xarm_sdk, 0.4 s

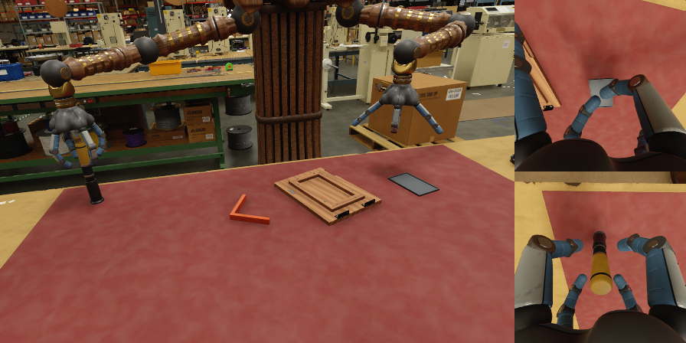R 497 -901 178, 0 1 -100, 71 70 1, 90, tips 0 -55 179, 55 0 179, 0 55 179, -55 0 179. L 568 229 170, 0 0 -100, -81 58 0, 5, tips 0 12 163, 146 0 157, 0 -12 163, -146 0 157. Base. Camera 1594 -454 589, -89 13 -44, 17 98 -5
right.set_servo_cartesian([496.8, -900.5, 178.0, 179.6, -0.1, 134.8])
right.set_gripper_position(392)
right.move_thumb(0.0, -54.9, 179.0)
right.move_index(54.9, 0.3, 178.9)
right.move_middle(-0.1, 54.8, 178.7)
right.move_ring(-54.5, 0.0, 179.1)
left.set_servo_cartesian([568.1, 229.4, 169.8, 179.9, -0.1, -125.7])
left.set_gripper_position(22)
left.move_thumb(0.0, 12.3, 163.1)
left.move_index(145.9, 0.1, 157.5)
left.move_middle(0.4, -12.3, 162.9)
left.move_ring(-146.0, 0.0, 157.4)
base.move(0.0, 0.0, 0.0)

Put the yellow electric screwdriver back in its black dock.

right.set_servo_cartesian([495.9, -901.8, 259.8, 179.6, -0.3, 134.8])
right.set_gripper_position(393)
right.move_thumb(0.0, -55.1, 178.9)
right.move_index(55.0, 0.3, 178.9)
right.move_middle(-0.1, 54.9, 178.6)
right.move_ring(-54.7, 0.0, 179.1)
left.set_servo_cartesian([568.2, 229.4, 169.8, 179.9, -0.2, -125.7])
left.set_gripper_position(21)
left.move_thumb(0.0, 12.3, 163.4)
left.move_index(145.6, 0.1, 157.6)
left.move_middle(0.4, -12.1, 162.9)
left.move_ring(-146.5, 0.0, 157.2)
base.move(0.1, -0.1, 0.0)
